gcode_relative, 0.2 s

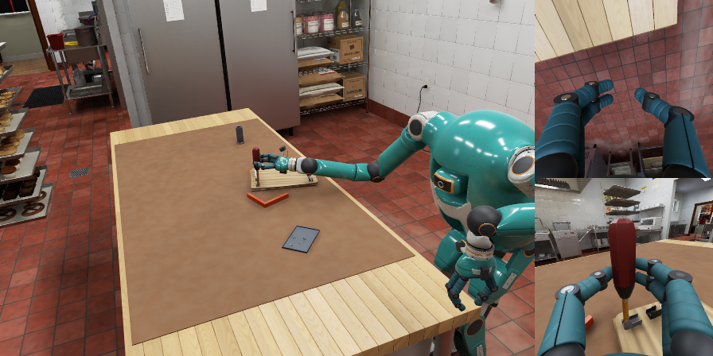R 622 -642 901, 80 -59 3, -60 -80 1, 24, tips 0 -21 145, 12 20 146, -12 20 146. L 410 399 893, 0 0 -100, -96 27 0, 29, tips 0 24 145, 12 -22 146, -12 -23 146. Base. Camera 1092 1000 1669, -26 -85 -45, -94 33 -7

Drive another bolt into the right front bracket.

T1 G91 G1 X0.0 Y0.6 Z-0.3 A0.0 B0.0 C0.0 S8.8
